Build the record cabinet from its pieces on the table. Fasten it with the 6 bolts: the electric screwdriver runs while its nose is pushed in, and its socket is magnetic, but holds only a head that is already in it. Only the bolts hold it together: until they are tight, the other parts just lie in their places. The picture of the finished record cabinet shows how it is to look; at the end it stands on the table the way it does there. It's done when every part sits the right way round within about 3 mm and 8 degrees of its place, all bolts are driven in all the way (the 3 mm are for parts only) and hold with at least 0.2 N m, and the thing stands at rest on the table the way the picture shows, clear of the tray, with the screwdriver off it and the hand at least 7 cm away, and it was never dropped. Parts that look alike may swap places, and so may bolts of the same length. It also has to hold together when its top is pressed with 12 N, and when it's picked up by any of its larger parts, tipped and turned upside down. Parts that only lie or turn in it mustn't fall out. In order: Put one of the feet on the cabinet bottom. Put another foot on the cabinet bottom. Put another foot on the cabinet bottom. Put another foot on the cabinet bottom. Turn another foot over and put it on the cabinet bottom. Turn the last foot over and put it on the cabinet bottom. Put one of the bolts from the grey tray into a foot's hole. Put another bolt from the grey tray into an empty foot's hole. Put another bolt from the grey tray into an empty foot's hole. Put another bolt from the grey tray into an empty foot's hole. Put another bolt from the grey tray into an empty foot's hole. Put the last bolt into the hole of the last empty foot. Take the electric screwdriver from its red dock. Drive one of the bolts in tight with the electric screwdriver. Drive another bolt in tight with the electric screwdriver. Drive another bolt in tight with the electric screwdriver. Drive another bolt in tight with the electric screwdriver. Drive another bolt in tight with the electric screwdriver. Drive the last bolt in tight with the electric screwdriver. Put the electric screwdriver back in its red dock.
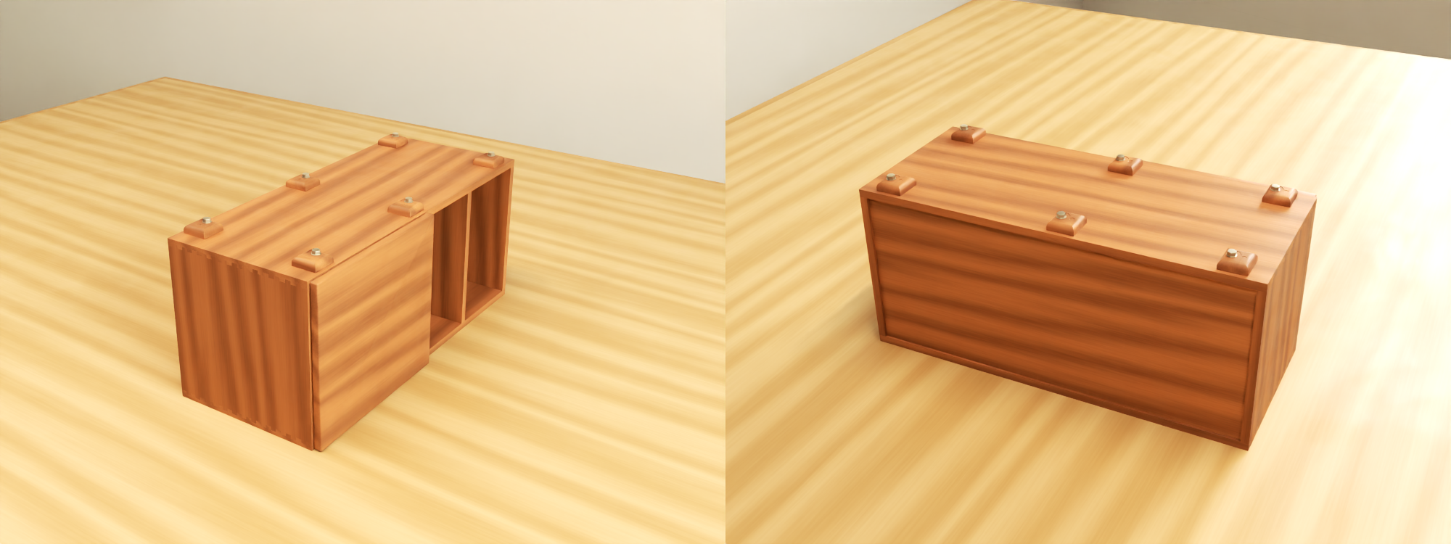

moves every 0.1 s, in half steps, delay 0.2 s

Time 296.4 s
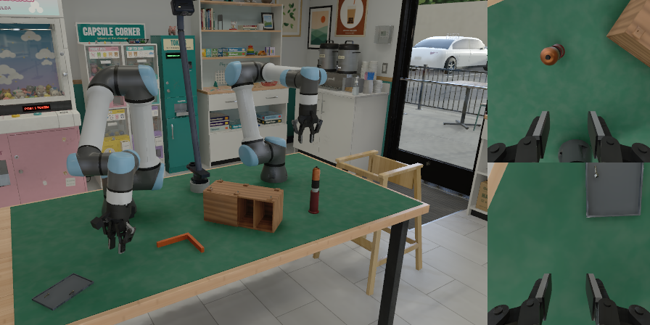C519 R397663516487599494413492549036 L568609652500600499402499480040

R415522447503492494500
R416524449502492495500
R415526447502490495500
R414526450503490494500
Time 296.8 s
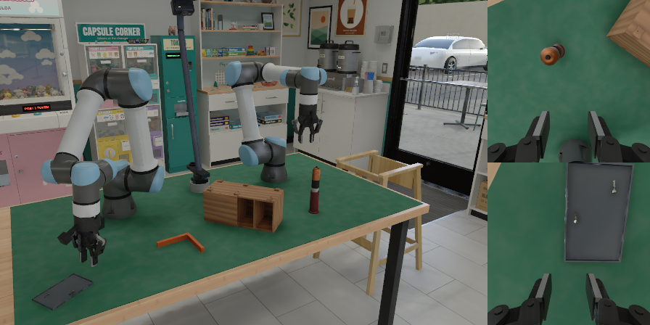C519 R379668505493600497410495543036 L568609652500600499402499480040

R420528453503492494500
R431528459502494495500
R447528468501494497500
R461526476501494497500
